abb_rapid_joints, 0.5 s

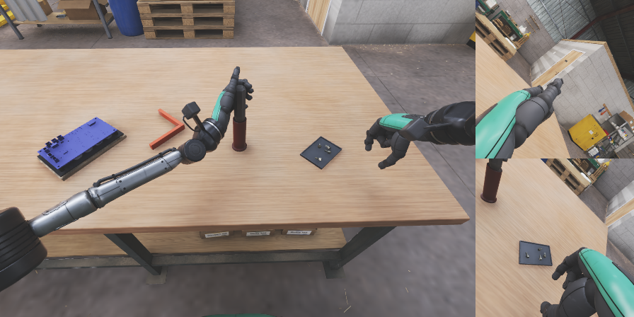R joints 62 90 -65 122 66 -48 31, 470 -330 133, 0 0 -100, 99 17 0, 23, tips 15 20 125, 15 73 125, 6 43 74, -10 41 66, -21 39 59. L joints 52 28 -68 85 99 18 40, 618 -66 193, 26 -96 8, -96 -27 -10, 0, tips 65 -95 80, 23 -80 105, 4 -83 111, -13 -78 106, -32 -69 91. Torso joints 231. Base. Head -1 42. Camera 143 -2 517, 64 -2 -77, -2 -100 0
T_ROB_R: MoveAbsJ [62.4,89.5,-64.7,122.0,65.8,-48.3,31.2], vmax, fine, tool0;
T_ROB_R: g_MoveTo 23.2;
T_ROB_R: Set_thumb [14.9,20.1,124.5];
T_ROB_R: Set_index [15.2,73.4,125.2];
T_ROB_R: Set_middle [6.2,43.2,74.4];
T_ROB_R: Set_ring [-10.3,40.8,65.9];
T_ROB_R: Set_little [-21.1,39.5,59.2];
T_ROB_L: MoveAbsJ [52.4,27.6,-67.7,85.3,98.9,18.5,39.6], vmax, fine, tool0;
T_ROB_L: g_MoveTo 0.0;
T_ROB_L: Set_thumb [64.9,-95.4,80.1];
T_ROB_L: Set_index [23.0,-80.1,105.0];
T_ROB_L: Set_middle [4.5,-83.4,110.8];
T_ROB_L: Set_ring [-13.3,-78.1,105.8];
T_ROB_L: Set_little [-31.8,-69.2,91.2];
Set_torso [230.6];
Set_base [0.0,0.0,0.0];
Set_head [-1.4,41.9];

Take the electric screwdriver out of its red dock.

T_ROB_R: MoveAbsJ [62.4,89.7,-64.7,122.1,65.8,-48.3,31.3], vmax, fine, tool0;
T_ROB_R: Set_thumb [14.8,20.4,124.6];
T_ROB_R: Set_middle [5.8,43.1,73.7];
T_ROB_R: Set_ring [-10.3,40.8,66.0];
T_ROB_R: Set_little [-21.8,39.5,58.4];
T_ROB_L: MoveAbsJ [51.7,28.1,-67.5,86.6,100.0,18.7,38.1], vmax, fine, tool0;
T_ROB_L: g_MoveTo 0.2;
T_ROB_L: Set_thumb [64.7,-95.6,80.1];
T_ROB_L: Set_index [23.0,-77.7,104.3];
T_ROB_L: Set_middle [4.5,-81.7,110.0];
T_ROB_L: Set_ring [-13.3,-75.6,105.0];
T_ROB_L: Set_little [-31.5,-64.2,89.0];
Set_base [0.0,-0.2,0.0];
